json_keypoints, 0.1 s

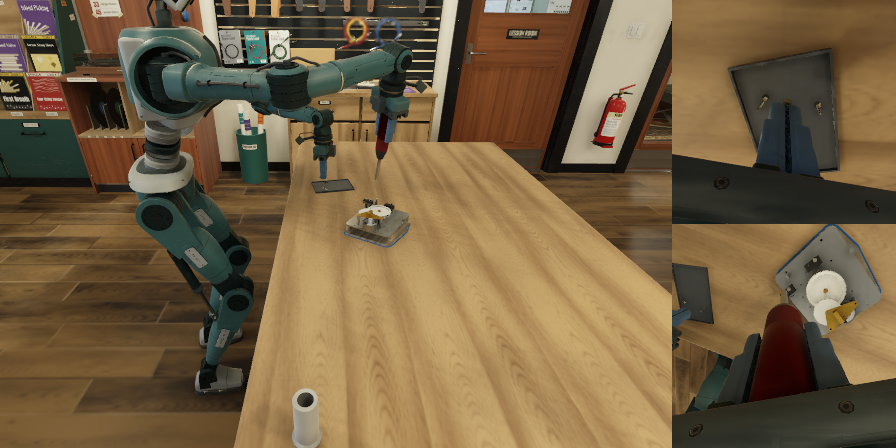R 586 -246 287, 0 22 -97, 30 -93 -22, 36. L 475 56 50, 0 -4 -100, 42 91 -4, 2. Base. Camera 204 -1240 605, 21 84 -50, 97 -23 1
{"right": {"points": [586.0, -273.0, 404.0, 577.4, -220.2, 293.1, 593.9, -271.9, 281.1]}, "left": {"points": [475.2, 60.8, 169.8, 479.9, 65.5, 49.5, 470.9, 45.9, 50.3]}, "base": [0.0, 0.0, 0.000]}

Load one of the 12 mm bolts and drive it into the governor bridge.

{"right": {"points": [545.0, -296.8, 397.6, 541.6, -237.2, 293.0, 547.6, -254.8, 284.8]}, "left": {"points": [475.9, 48.7, 183.1, 476.5, 43.2, 62.8, 473.0, 23.7, 65.4]}, "base": [0.0, 0.1, 0.000]}
